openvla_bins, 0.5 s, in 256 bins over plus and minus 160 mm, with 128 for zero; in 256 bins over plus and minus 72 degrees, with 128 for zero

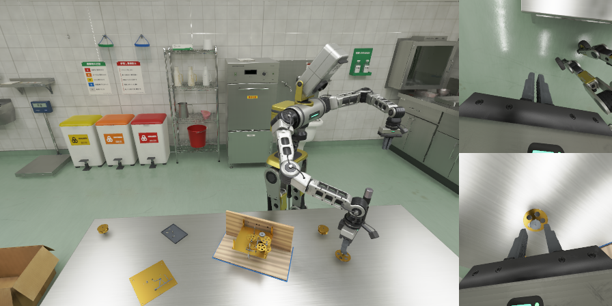R 492 393 1028, 0 89 46, -67 34 -66, 34. L 905 -33 1406, 0 90 44, -100 -4 7, 7. Base. Camera 1650, 0 -90 -44

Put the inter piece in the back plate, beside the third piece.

128 130 129 128 128 128 79 128 128 128 128 128 128 19 128 128 128
